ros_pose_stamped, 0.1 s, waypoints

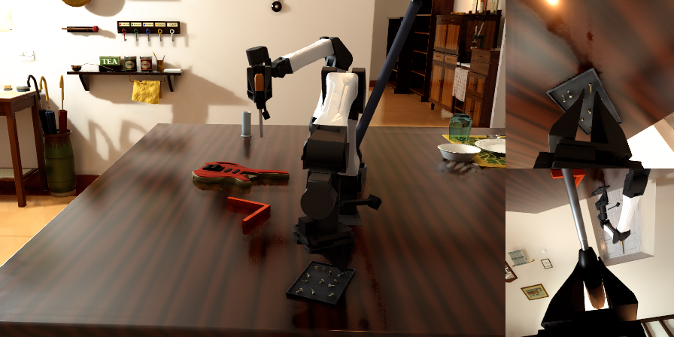R 301 -13 1012, -2 99 -11, -100 -2 5, 29. L 118 670 789, -1 0 -100, -44 90 0, 18. Camera 263 1599 1262, 4 -96 -28, -100 -4 1
right_pose: {position: {x: 0.3009, y: -0.0125, z: 1.0118}, orientation: {x: -0.520, y: 0.533, z: 0.488, w: 0.454}}
right_gripper: {position: 0.0294}
left_pose: {position: {x: 0.1183, y: 0.6698, z: 0.7886}, orientation: {x: 0.226, y: -0.974, z: 0.001, w: 0.008}}
left_gripper: {position: 0.0183}

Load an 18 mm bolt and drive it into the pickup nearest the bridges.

right_pose: {position: {x: 0.2930, y: 0.0098, z: 1.0107}, orientation: {x: -0.534, y: 0.518, z: 0.503, w: 0.440}}
right_gripper: {position: 0.0195}
left_pose: {position: {x: 0.1184, y: 0.6688, z: 0.7878}, orientation: {x: 0.226, y: -0.974, z: 0.002, w: 0.008}}
left_gripper: {position: 0.0143}
